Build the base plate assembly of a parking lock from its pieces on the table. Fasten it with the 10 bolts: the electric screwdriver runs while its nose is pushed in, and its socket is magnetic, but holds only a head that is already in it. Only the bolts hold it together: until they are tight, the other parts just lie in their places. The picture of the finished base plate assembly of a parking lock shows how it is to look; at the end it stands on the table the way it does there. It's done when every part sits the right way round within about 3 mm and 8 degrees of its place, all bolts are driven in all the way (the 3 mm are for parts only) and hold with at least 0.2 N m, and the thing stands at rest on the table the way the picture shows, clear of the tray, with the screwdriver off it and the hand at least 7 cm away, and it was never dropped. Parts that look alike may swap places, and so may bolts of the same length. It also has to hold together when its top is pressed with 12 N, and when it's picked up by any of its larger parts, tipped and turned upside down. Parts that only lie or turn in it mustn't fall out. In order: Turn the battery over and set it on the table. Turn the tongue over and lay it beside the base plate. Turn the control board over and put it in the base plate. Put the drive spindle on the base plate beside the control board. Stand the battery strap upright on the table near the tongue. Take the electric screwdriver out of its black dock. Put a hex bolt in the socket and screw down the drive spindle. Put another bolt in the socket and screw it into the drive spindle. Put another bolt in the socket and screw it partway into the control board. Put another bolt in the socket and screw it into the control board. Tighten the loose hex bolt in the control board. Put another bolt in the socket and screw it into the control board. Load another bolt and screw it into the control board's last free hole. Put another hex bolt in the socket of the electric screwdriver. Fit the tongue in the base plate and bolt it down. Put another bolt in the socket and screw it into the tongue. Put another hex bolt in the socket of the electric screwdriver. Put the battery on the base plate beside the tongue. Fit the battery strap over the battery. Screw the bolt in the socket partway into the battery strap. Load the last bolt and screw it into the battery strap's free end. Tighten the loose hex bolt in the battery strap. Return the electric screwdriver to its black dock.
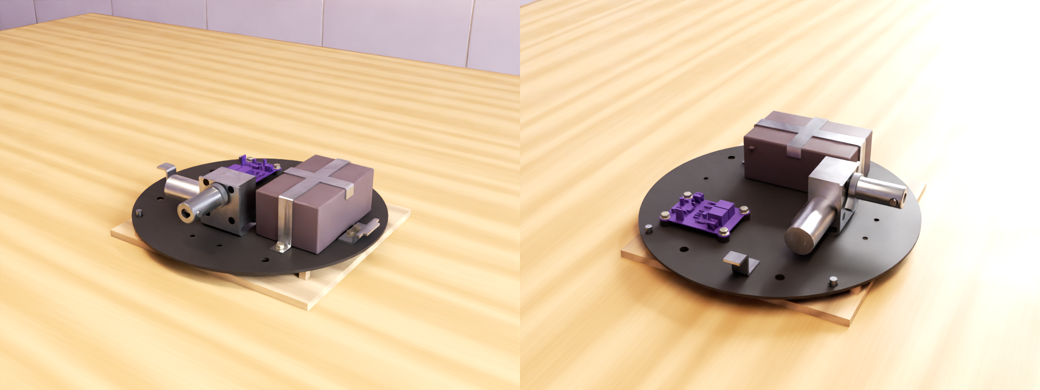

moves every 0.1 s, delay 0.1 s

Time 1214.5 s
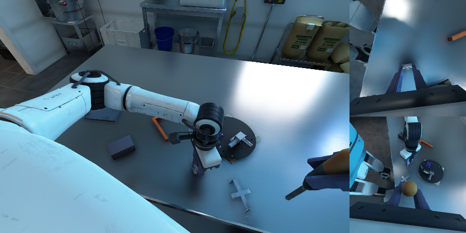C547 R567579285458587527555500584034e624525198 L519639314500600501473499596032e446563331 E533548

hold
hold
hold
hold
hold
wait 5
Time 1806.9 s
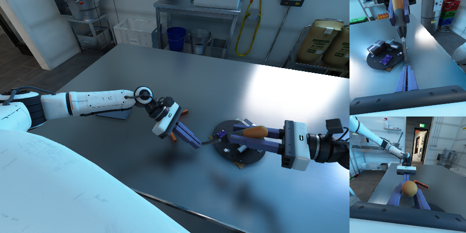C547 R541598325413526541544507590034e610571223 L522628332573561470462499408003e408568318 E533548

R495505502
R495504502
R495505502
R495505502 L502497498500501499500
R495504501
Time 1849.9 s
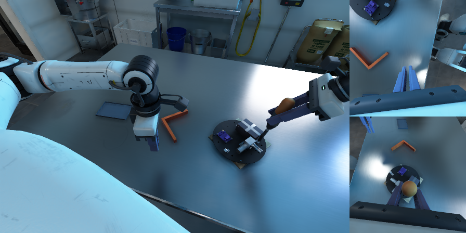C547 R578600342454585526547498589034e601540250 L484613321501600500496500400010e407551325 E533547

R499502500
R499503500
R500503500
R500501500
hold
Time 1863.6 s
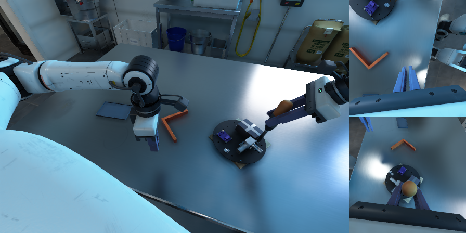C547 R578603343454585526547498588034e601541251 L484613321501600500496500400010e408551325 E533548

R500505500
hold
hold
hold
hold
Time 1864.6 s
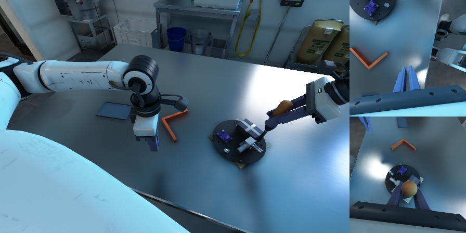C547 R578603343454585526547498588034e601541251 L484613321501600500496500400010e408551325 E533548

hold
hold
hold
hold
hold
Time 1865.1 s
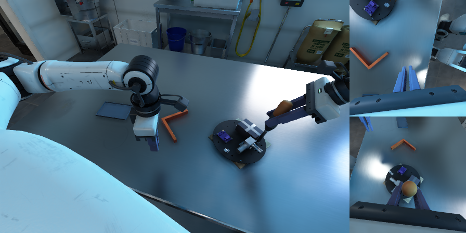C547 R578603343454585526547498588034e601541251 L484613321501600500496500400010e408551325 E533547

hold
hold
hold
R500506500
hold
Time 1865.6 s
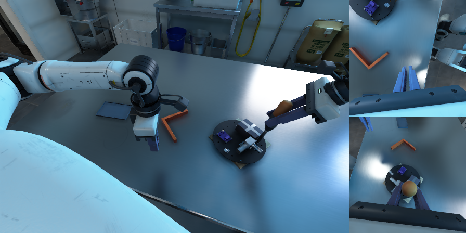C547 R578603343454585526547498588034e601541251 L484613321501600500496500400010e408551325 E533548

hold
hold
R499505500
hold
hold
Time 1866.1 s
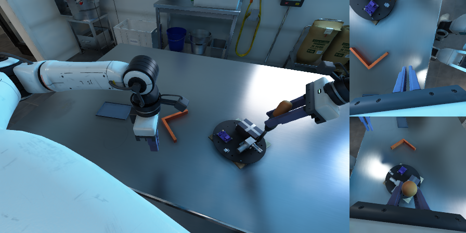C547 R578604343454585526547498588034e601541251 L484613321501600500496500400010e408551325 E533548

hold
R499505499
hold
hold
hold
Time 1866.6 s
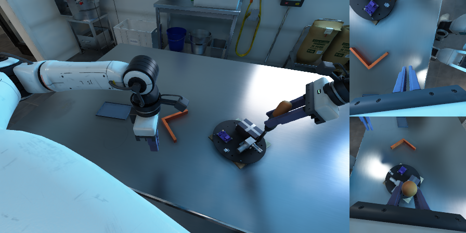C547 R578604343454585526547498588034e601541250 L484613321501600500496500400010e408551325 E533547

hold
hold
hold
hold
hold
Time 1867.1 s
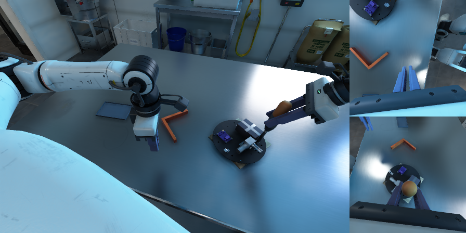C547 R578604343454585526546498589034e601541250 L484613321501600500496500400010e408551325 E533547

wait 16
R499503500
R499501500
R499496500
R499490500
R500480500
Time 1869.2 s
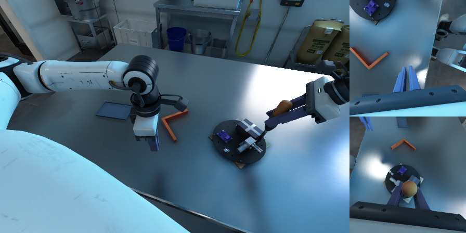C547 R578603342454585526547498588034e601540250 L484613321501600500496500400010e407551324 E533547

R500473501
R499472502
R497473504500502500500
R493476509499506500500
R489481516498510499500
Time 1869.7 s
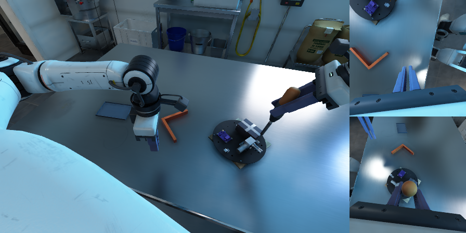C547 R577590344454585527548498588034e601534251 L484613321501600500496500400010e407551324 E533548

R485487526498516498500
R483492534497521497500
R479495538497524497500
R478497539498524498500
R482502534500521498500
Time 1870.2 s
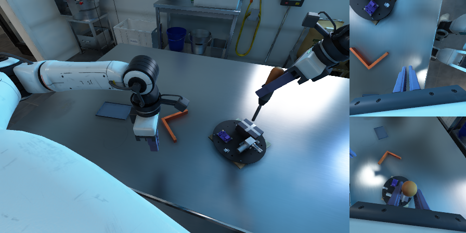C547 R568584359467588535574501568034e588528260 L484613321501600500496500400010e408551325 E533547

R487509526500516498500
R493515515500510499500
R497519505501505500500
R502523499
R504524495
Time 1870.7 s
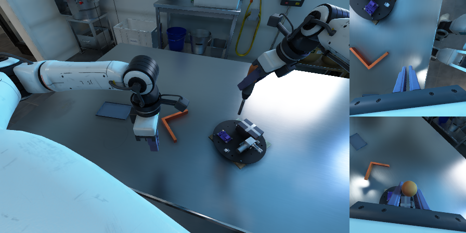C547 R561590370479589541589499546034e574531267 L484613321501600500496500400010e408551324 E533548

R503519495
R503514495
R503509496
R502505498499500500500
hold
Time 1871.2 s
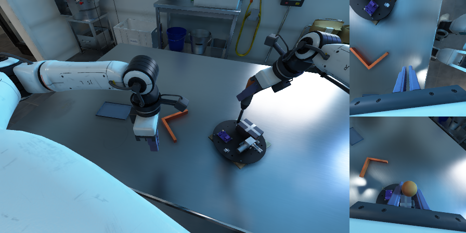C547 R563601368479589541589499546034e579536265 L484613321501600500496500400010e407551324 E533548

hold
hold
hold
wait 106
R501499499
R502501499
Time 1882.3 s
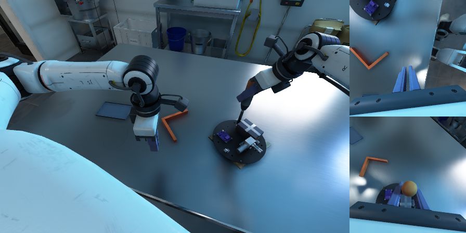C547 R563601368479589541589500546034e579536265 L484613321501600500496500400010e407551324 E533548

R502502499
R501504499
R501504499
R501504500
R501506500
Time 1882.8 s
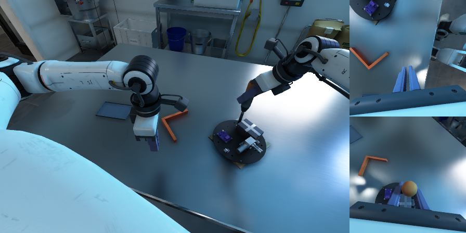C547 R564602368479589541589500546034e579536265 L484613321501600500496500400010e408551325 E533548

R501508500
R501508500
hold
R501507499
hold
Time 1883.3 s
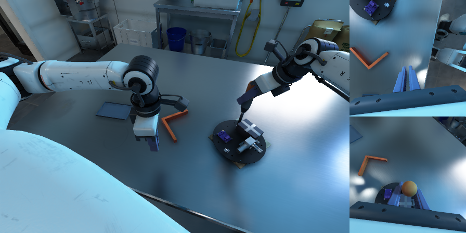C547 R564603368479589541589500546034e579537266 L484613321501600500496500400010e408551325 E533547

hold
hold
hold
hold
hold
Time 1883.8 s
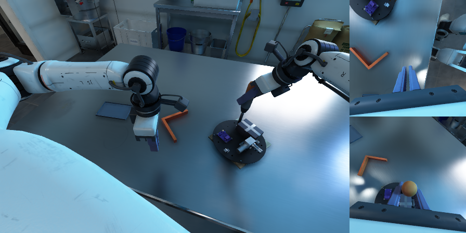C547 R564604368479589541589500546034e580537265 L484613321501600500496500400010e408551325 E533547

hold
R501506500
hold
R500506500
hold
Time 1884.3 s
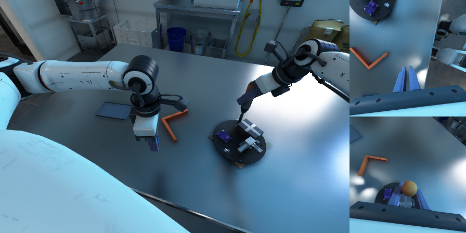C547 R564604368479589541589500546034e579538265 L484613321501600500496500400010e408551325 E533547

hold
hold
R501506500
hold
hold
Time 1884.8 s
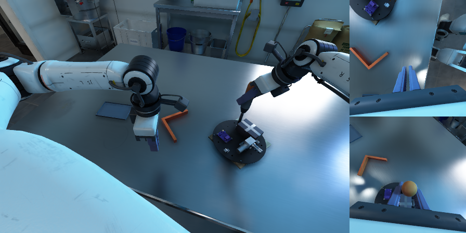C547 R564604368479589541589500546034e579538265 L484613321501600500496500400010e408551325 E533548

hold
hold
hold
hold
hold
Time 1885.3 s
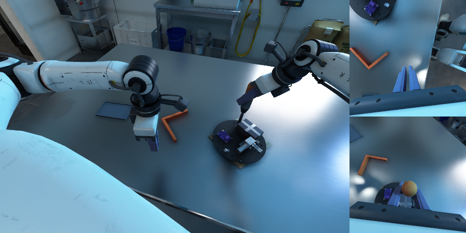C547 R564604368479589541589500546034e579538265 L484613321501600500496500400010e408551325 E533547

hold
hold
hold
hold
hold
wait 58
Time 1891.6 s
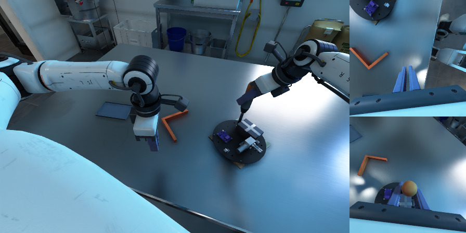C547 R564604368479589541589500546034e579538265 L484613321501600500496500400010e408551325 E533548

hold
hold
hold
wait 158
E499500
E486497
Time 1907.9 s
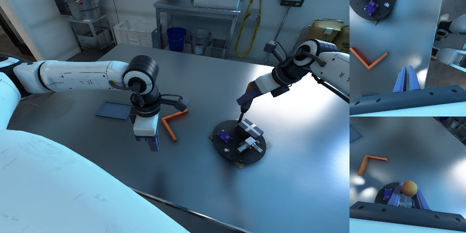C547 R564604368479589541589500546034e579538265 L484613321501600500496500400010e408551325 E533548

E461491
E430484
E399477
E374471
E357466
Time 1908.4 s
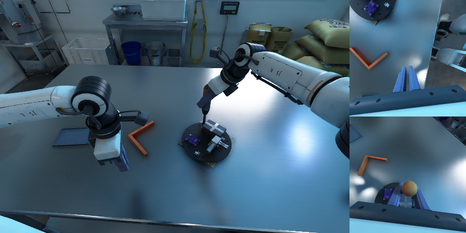C542 R505606381464589529563500577034e559539293 L450615307501600500535500406010e378553280 E510542

E349464
E352465
E363468
E384473
E413480
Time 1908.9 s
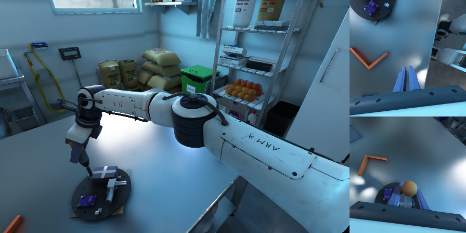C532 R404610345454589498496500600034e502543315 L411619253501600501588500453010e375556185 E468532

E446488
hold
hold
hold
hold
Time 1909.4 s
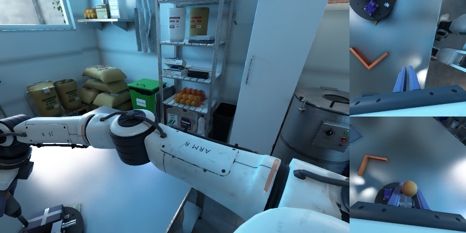C529 R378611318456589487472500596034e481544312 L408620230500600501597500476010e389557156 E454529

hold
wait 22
R501503501
R500501501
R500496500
R500490500
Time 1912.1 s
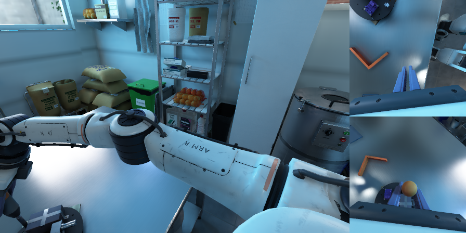C529 R378610318456589487472500596034e481544313 L408620230501600501597500476010e390557156 E454529

R501481500
R502474500
R502473500
R503473502
R510475508500501500500
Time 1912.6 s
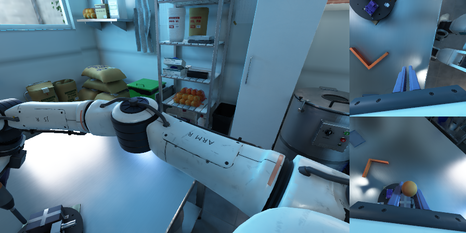C529 R378599318456589487472500596034e482538314 L408620230501600501597500476010e390557155 E454529

R517479514
R526485520500502500500
R533491522
R538493525499502500500
R540494528499503500500
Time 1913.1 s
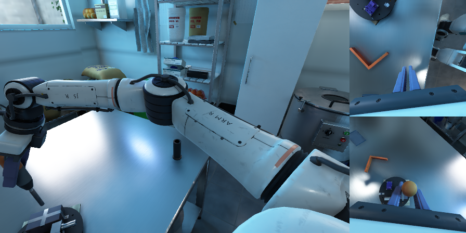C529 R391591327455589489475499597034e494532326 L408620230501600501597500476010e390557155 E454529

R540496530500503500500
R540498529500502500500
R540497528500502500500
R540494528499503500500
R541494529499503500500
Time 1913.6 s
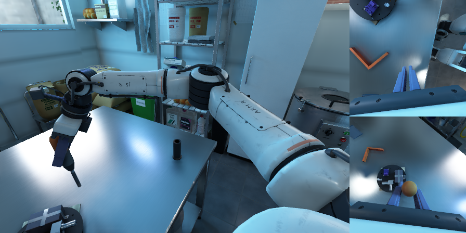C529 R413589344453588492481499598034e517530339 L408620230501600501597500476010e390557155 E454529

R541495530500502500500
R540496529500502500500e535498506
R539495528500503500500
R540495528500503500500
R541496529500503500500
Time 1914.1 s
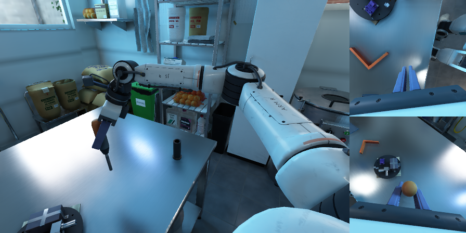C529 R438586362452588494486499599034e543530344 L408620230501600501597500476010e390557155 E454529

R540496529500503500500
R540496528500503500500
R540497528500503500500
R540498528500502500500
R541499528499502500500
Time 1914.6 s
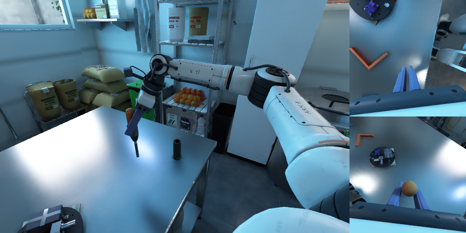C529 R458585377451587496491499600034e556532344 L408620230501600501597500476010e390557155 E454529

R541499529500503500500
R540496529500503500500
R539494529500503500500
R538494530500503501500
R537495530500503501500e508497497
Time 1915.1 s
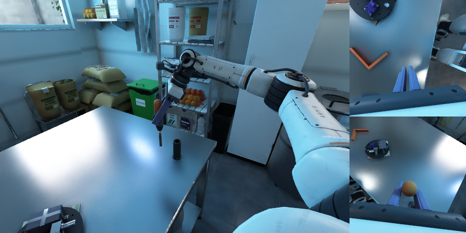C529 R481583393451587498496500600034e566534342 L408620230501600501597500476010e390557155 E454529

R535497526500503500500
R531498522
R522499516500502500500
R512497510
R506497505
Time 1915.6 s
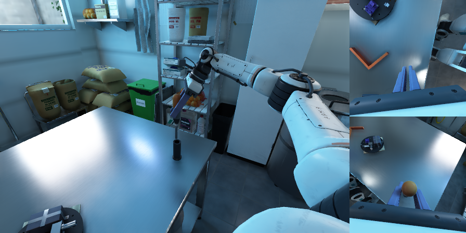C529 R497583405449586500501501600034e568535341 L408621230501600501597500476010e390558155 E454529

hold
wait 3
R500499499
hold
hold
hold
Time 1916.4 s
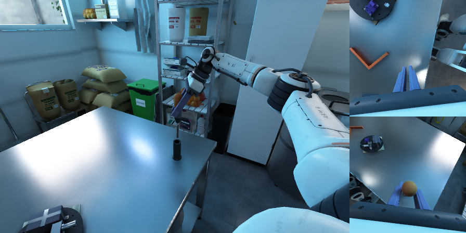C529 R498583406450586500501500600034e568535341 L408620230501600501597500476010e390558155 E454529

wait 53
R500499500
R500500501
R499502501
R498508502
R499514503
R500519502
R499523502
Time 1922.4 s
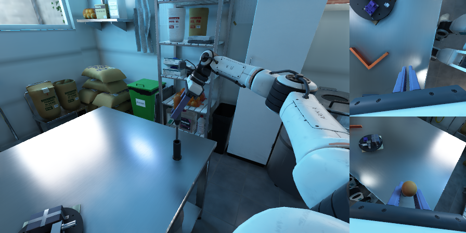C529 R497587407450586500501501600034e567536342 L408621230501600501597500476010e390558155 E454529

R499527501
R499530500
R500529500
R502526500
R502522500
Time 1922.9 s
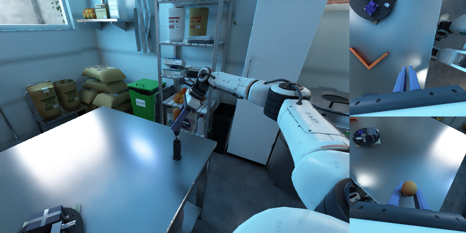C529 R496604408450586500501501600034e567542342 L408620230501600501597500476010e390558155 E454529

R501518499
R500512499
R500508499
R500505499
hold
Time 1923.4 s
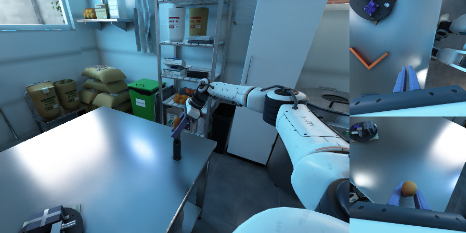C529 R497612407450586500501501600034e567544342 L408621230501600501597500476010e390558155 E454529

R500500500
R500500500501500500500
hold
hold
hold
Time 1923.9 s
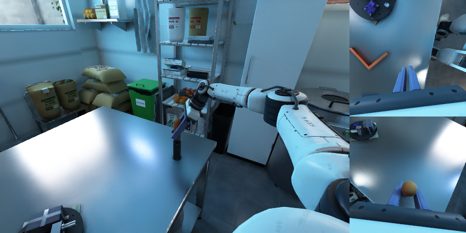C529 R497613407450587500501500600034e567544342 L408621230501600501597500476010e390558155 E454529

hold
hold
hold
R500500501500500500536
hold
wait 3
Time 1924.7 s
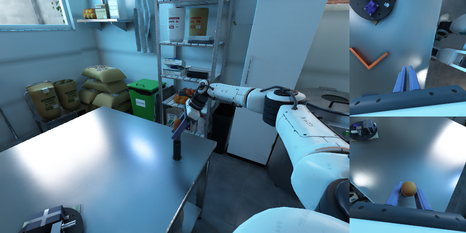C529 R497613408450586500501500600061e567544342 L408621230501600501597500476010e390558156 E454529

hold
R501499499
R503496499
R506489500
R510481501
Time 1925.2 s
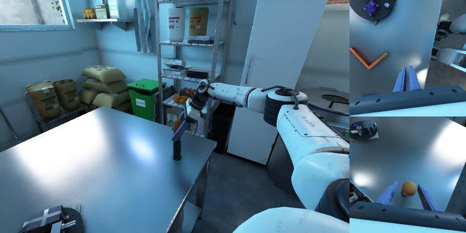C529 R497612407450587500501500600070e567544342 L408621230501600501597500476010e390558155 E454529

R514475501
R517471500
R519469499
R519468499
R518469499
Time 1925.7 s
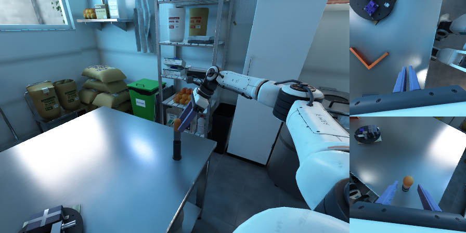C529 R505598408450586501501500600070e573540340 L408621230501600501597500476010e390558156 E454529

R515473499
R512478500
R508485501
R504492501
R501497500
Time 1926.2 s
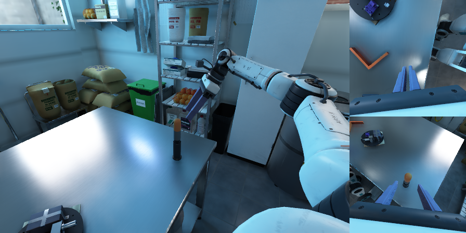C529 R513584408450586501501500600070e576537339 L408621230501600501597500476010e390558156 E454529

hold
hold
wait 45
E503501
E520506
E550516
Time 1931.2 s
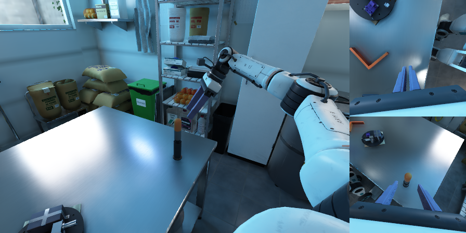C529 R515583407450587501502500600070e577537338 L408620231501600501597500476010e389558157 E454529

E584528
E611537
E625542
E624541
E607536
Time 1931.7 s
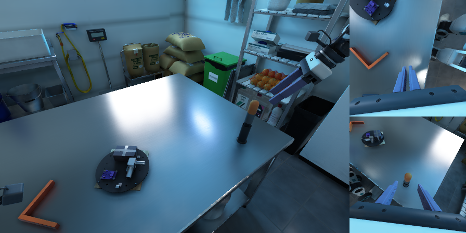C539 R602580378457587525551500586070e621533287 L421617277501600501572500431010e368554222 E484539

E576525
hold
hold
hold
hold
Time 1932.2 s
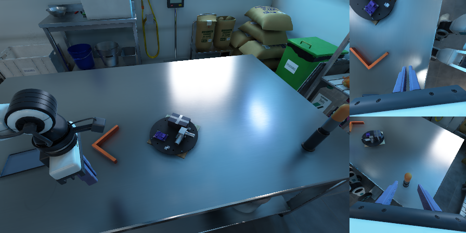C545 R645577338467587538576500565070e633531246 L441614301501600500546500411010e373552266 E503545

hold
hold
hold
hold
hold
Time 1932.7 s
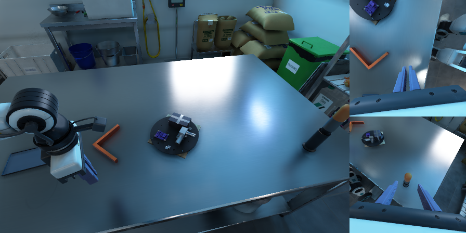C545 R645577337468587538576500565070e633531245 L441614301501600500546500411010e373552266 E503545

hold
hold
hold
hold
hold
